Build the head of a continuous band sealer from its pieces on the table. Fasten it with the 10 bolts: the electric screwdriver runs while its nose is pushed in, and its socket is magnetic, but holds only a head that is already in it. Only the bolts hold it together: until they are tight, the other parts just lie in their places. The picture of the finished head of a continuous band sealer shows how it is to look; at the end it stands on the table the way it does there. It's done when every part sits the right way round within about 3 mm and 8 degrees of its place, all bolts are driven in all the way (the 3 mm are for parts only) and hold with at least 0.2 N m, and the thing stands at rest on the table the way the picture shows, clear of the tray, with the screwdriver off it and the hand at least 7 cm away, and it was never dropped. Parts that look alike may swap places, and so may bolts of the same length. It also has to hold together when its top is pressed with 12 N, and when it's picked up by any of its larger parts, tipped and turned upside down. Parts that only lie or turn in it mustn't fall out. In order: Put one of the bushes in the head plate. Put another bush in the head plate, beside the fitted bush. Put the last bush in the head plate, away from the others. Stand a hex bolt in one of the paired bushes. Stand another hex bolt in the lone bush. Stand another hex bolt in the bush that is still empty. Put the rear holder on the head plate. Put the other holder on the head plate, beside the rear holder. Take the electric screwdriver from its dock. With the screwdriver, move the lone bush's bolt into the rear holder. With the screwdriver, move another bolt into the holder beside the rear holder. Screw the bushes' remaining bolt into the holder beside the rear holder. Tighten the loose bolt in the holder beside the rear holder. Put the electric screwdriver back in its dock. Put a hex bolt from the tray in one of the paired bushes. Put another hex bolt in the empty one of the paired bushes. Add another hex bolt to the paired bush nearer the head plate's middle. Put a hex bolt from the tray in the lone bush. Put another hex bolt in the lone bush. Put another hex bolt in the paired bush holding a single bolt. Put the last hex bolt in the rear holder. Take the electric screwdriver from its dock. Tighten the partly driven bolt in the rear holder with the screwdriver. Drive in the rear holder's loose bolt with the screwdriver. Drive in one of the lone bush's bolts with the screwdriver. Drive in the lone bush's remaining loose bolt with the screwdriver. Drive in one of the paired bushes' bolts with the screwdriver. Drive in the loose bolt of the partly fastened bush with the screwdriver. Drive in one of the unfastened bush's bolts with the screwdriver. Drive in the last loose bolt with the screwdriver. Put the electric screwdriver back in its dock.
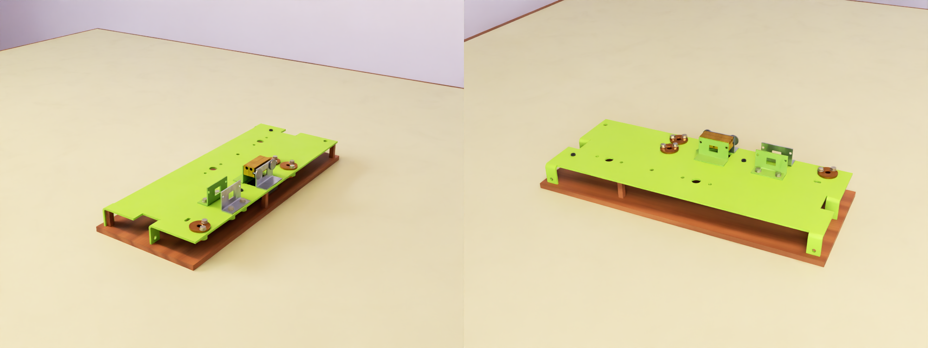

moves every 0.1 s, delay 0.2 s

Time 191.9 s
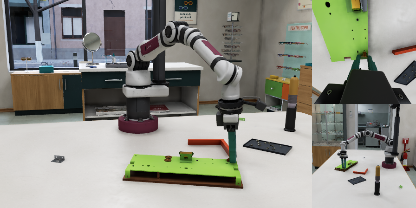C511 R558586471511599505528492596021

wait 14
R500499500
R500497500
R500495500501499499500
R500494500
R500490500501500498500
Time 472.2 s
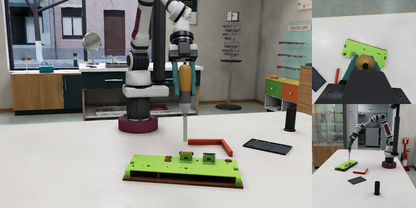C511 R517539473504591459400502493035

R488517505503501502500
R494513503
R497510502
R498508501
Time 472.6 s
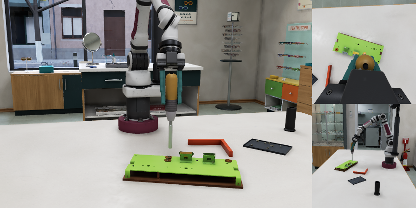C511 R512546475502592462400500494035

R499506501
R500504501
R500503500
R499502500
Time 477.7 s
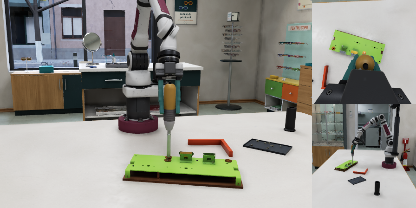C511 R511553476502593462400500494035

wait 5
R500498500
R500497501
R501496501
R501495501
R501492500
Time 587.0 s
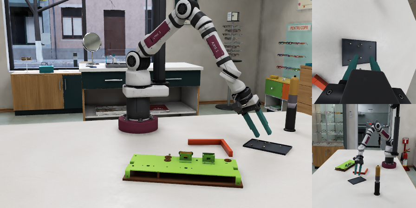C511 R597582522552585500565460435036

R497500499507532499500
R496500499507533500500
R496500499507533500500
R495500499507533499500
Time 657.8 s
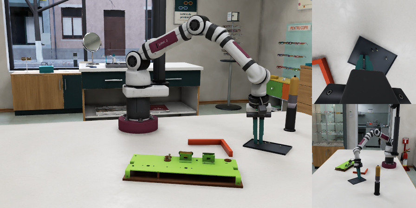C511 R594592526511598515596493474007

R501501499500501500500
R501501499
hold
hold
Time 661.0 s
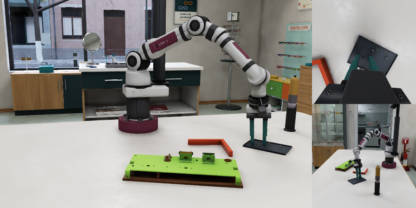C511 R594592526511598515596493474030

R499489497498491502500
R500488496497486503500
R500489496497484503500
R500492496497485503500
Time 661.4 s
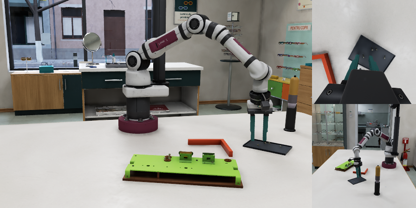C511 R594588525508599514598495483030

R499496497497489503500
R499500497498492503500
R500503498499494502500
R500504499499496501500
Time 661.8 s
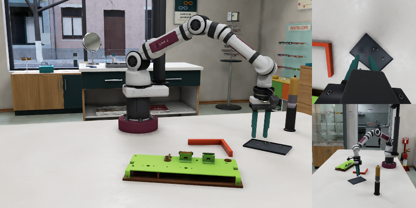C511 R594585524500599510600499504030

hold
R500501500
hold
hold
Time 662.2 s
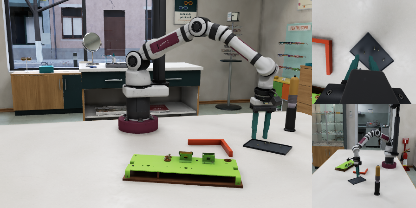C511 R594586524499600509600500508030

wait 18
R500501500500500500484
R500503500
R501505500
R501508500
R500510500
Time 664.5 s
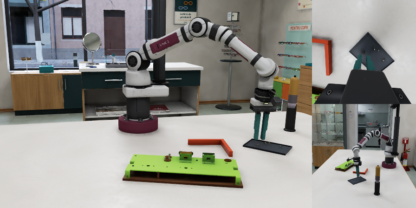C511 R594587524499600509600500507014

R500509499
R500508499
R500507499
R500506500
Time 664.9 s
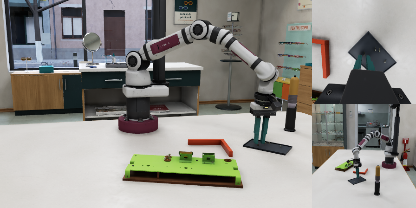C511 R594591523499600509600500507014

R501504500
R501503500
R500502499
hold
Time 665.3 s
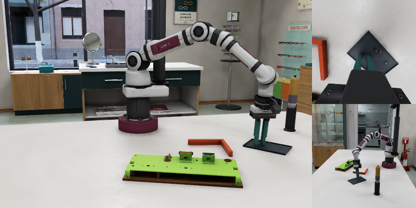C511 R594593523499600509600500507014

R500501500
R500501501499500500487
hold
hold
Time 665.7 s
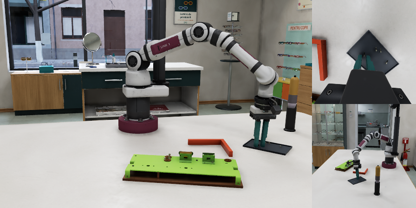C511 R594593523499600509600500507014

hold
R500501500
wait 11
R500500500
R500498500
R500495500
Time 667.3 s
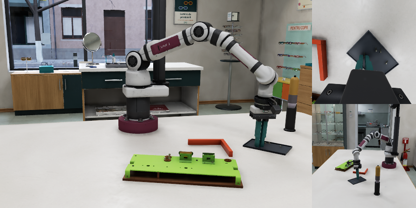C511 R594593523499600508600500507007

R500491500
R499486499500500501500
R495482494496502503500
R487478484490505507500
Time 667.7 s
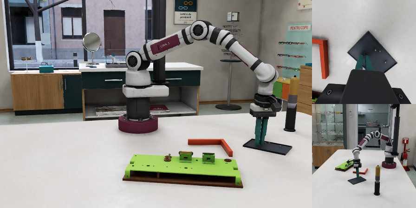C511 R594590523499600508600500507007

R479479473483509511500
R473483465477512514500
R470488461472513515500
R468491460470512514500
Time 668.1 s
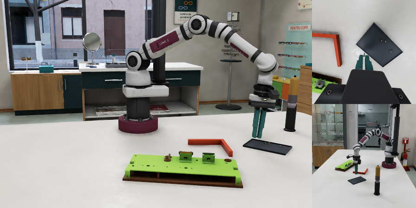C511 R588582515489599492599511497007

R467493461469511512500
R467493460468510510500
R468492461467508509500
R469492463467505508500
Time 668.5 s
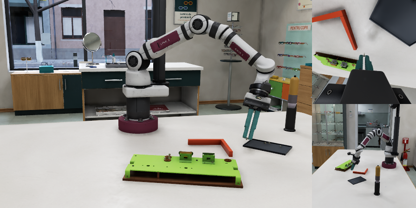C511 R575579499468585458594522473007

R470493464468502506500
R470495464470500503500
R474497468474498501500
R479499475480497500500
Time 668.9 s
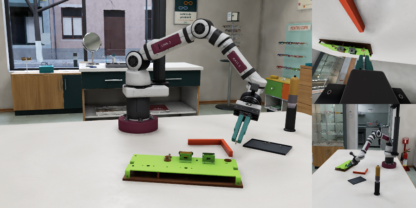C511 R560576481458552426590513458007

R485503482486497499500
R490508487491497499500
R494510491494497499500
R496509496
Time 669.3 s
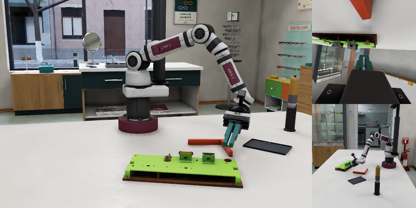C511 R554576474461536415591503460007

R497507499498499500500
R498507499
R499505498
R499504499
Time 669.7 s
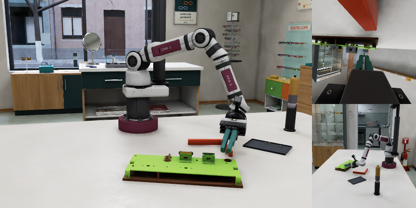C511 R552580472463532413592501462007

R499503499
R499503499
hold
hold
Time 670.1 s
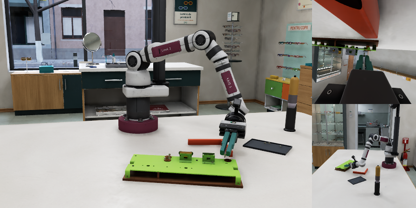C511 R552581471463532413592501462007

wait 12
R501501501
R502502502
R502502502
hold
R501501500
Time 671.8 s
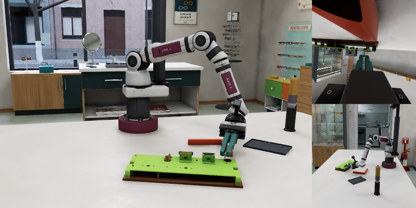C511 R552582472463532413592501462007

R501501500
R501502500
R500502500
R500502500
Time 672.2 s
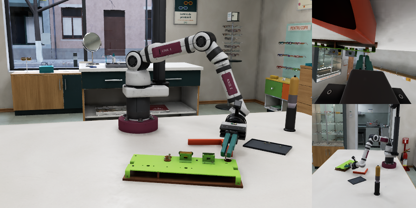C511 R553583472463532413592501462007

R500502501
hold
R499503500
R499504500
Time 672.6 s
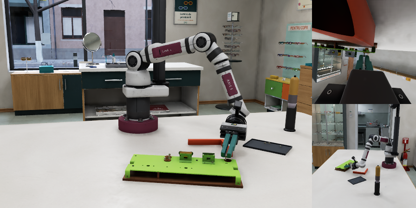C511 R553583472463531412592501462007

R500500500500500500500
hold
hold
hold
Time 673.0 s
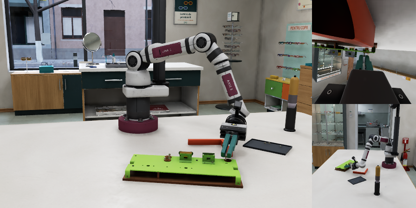C511 R553583472463531412592501462007

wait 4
R499501500
R498502500
R497502500
hold
hold
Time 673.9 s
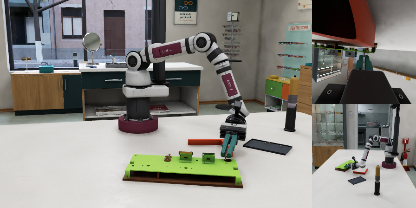C511 R553583472464531412592500462007

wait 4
R500502500
R501503499
hold
R501502500
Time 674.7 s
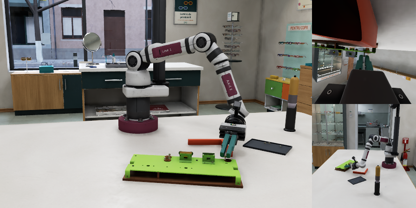C511 R552583472463531412592500461007

R500500501
R500500501
hold
R500500500
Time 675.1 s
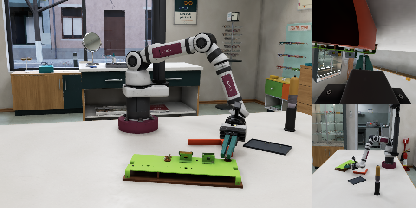C511 R552584472463531412592501462007

hold
R500500499
hold
hold
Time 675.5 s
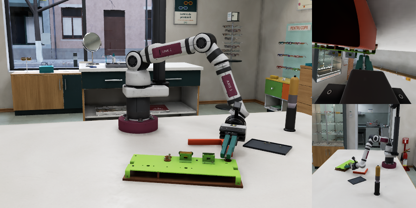C511 R552584472463531412592501462007

hold
R500500501
hold
hold
hold
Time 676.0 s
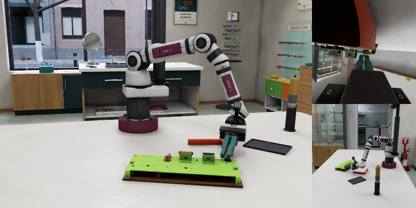C511 R552584472463531412592501462007

hold
hold
hold
hold
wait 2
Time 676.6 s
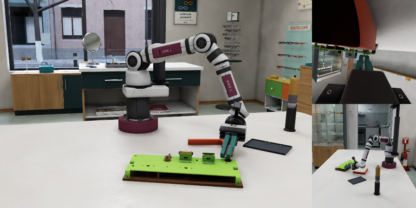C511 R552584472463531412592501462007

R500501500
R500502501
R500502501
hold
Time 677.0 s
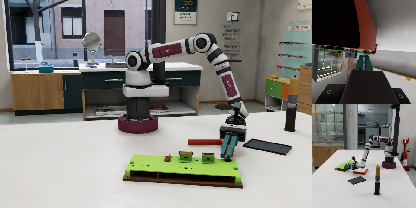C511 R552584472463531412592501462007

R500501500
hold
hold
R500501501
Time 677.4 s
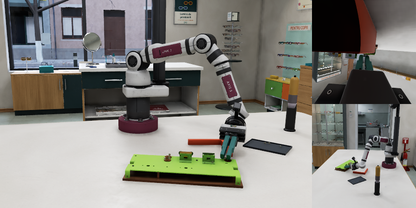C511 R552584472463531412592500462007

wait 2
R500502501
R500503502
hold
R499503502
R499503501
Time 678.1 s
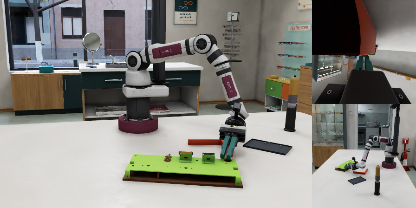C511 R552584472463530412592500462007

hold
R500502500
R501502501
hold
